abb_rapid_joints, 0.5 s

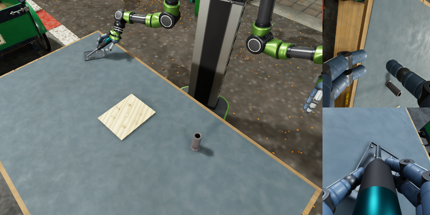R joints 89 -2 86 44 -87 -10, 245 -662 76, 60 -62 -52, -37 -78 51, 20, tips 0 -20 145, 12 19 146, -12 16 146. L joints 68 1 112 70 -86 114, 400 541 257, 54 -8 -84, 82 -15 55, 26, tips 0 22 146, 12 -21 147, -12 -21 147. Torso joints 698. Base. Camera 1194 251 992, -56 -28 -78, -44 90 0
T_ROB_R: MoveAbsJ [89.2,-2.2,85.5,44.1,-86.6,-10.4], vmax, fine, tool0;
T_ROB_R: g_MoveTo 19.8;
T_ROB_R: Set_thumb [0.0,-19.5,144.5];
T_ROB_R: Set_index [11.5,18.7,145.7];
T_ROB_R: Set_middle [-11.5,16.0,145.8];
T_ROB_L: MoveAbsJ [68.2,1.4,111.6,70.0,-85.9,114.4], vmax, fine, tool0;
T_ROB_L: g_MoveTo 25.8;
T_ROB_L: Set_thumb [0.0,22.1,145.6];
T_ROB_L: Set_index [11.5,-20.9,146.8];
T_ROB_L: Set_middle [-11.5,-20.7,146.7];
Set_torso [698.5];
Set_base [0.0,0.0,0.0];

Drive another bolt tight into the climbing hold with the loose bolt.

T_ROB_R: MoveAbsJ [94.3,5.0,74.3,37.6,-89.9,-38.7], vmax, fine, tool0;
T_ROB_R: g_MoveTo 5.0;
T_ROB_R: Set_thumb [0.0,0.5,136.7];
T_ROB_R: Set_index [11.5,0.9,137.9];
T_ROB_R: Set_middle [-11.5,0.0,139.0];
T_ROB_L: MoveAbsJ [68.2,1.4,111.5,70.0,-85.9,114.3], vmax, fine, tool0;
T_ROB_L: g_MoveTo 26.0;
T_ROB_L: Set_thumb [0.0,22.2,145.6];
T_ROB_L: Set_index [11.5,-20.2,146.8];
T_ROB_L: Set_middle [-11.5,-20.7,146.6];
Set_base [0.0,-0.1,0.0];
